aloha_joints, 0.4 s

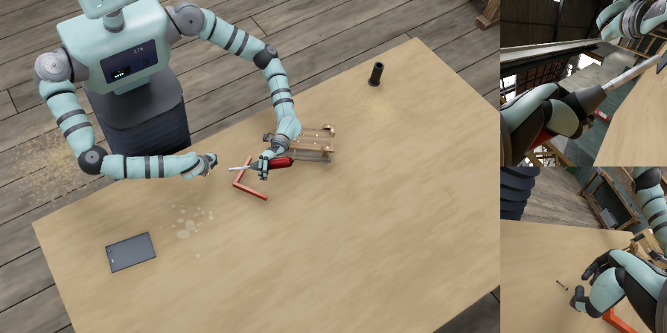R joints 75 20 -73 73 120 -68 -41, 442 92 35, 0 1 -100, -42 91 1, 5, tips 14 27 90, 15 52 92, 5 36 62. L joints 42 54 -37 76 -29 43 52, 615 205 139, 56 -58 -59, -17 62 -77, 0, tips 12 -35 102, 17 -39 103, 4 -34 101. Torso joints 218. Base. Camera 1260 -231 1492, -44 27 -86, 51 86 0
[0.725, 0.934, -0.651, 1.331, -0.498, 0.744, 0.901, 0.00, 0.012, -0.035, 0.102, 0.017, -0.039, 0.103, 0.004, -0.034, 0.101, 1.310, 0.346, -1.275, 1.269, 2.089, -1.180, -0.710, 0.06, 0.014, 0.027, 0.090, 0.015, 0.052, 0.092, 0.005, 0.036, 0.062, 0.218, 0.000, 0.000, 0.000]

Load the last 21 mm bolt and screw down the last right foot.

[0.727, 0.939, -0.655, 1.338, -0.499, 0.737, 0.909, 0.00, 0.016, -0.054, 0.093, 0.015, -0.016, 0.087, 0.005, -0.032, 0.099, 1.303, 0.332, -1.286, 1.250, 2.065, -1.165, -0.701, 0.06, 0.015, 0.027, 0.091, 0.015, 0.052, 0.091, 0.005, 0.036, 0.063, 0.218, 0.000, 0.000, 0.000]
